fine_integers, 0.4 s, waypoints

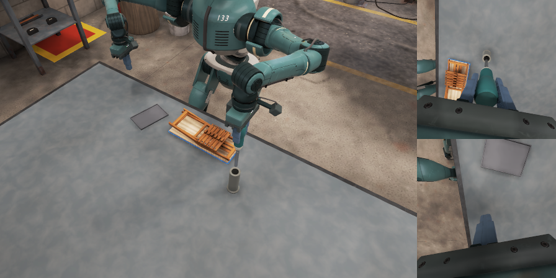R 350 -282 936, -1 6 -100, 98 17 0, 0. L 523 382 1066, 0 0 -100, 100 1 0, 34. Base. Camera 1038 621 1704, -53 -37 -76, -57 82 0
35023,-28219,93578,-19932,-23732,-593,0,52325,38202,106621,-22135,-22253,60,3399,0,0,0

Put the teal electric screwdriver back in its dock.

34953,-31076,94116,-20211,-24051,35,22,52327,38214,106644,-22110,-22242,62,0,8,7,0
